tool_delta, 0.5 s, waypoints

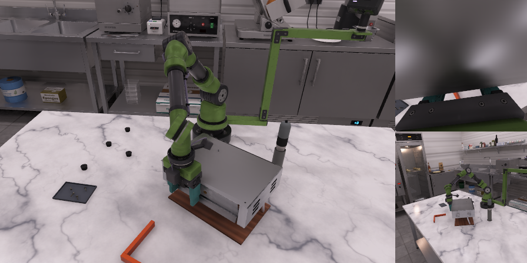R -27 561 564, 4 100 5, 78 0 -63, 67. Camera 666, 1 53 85, 100 -2 0

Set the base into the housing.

R506501500499501500490
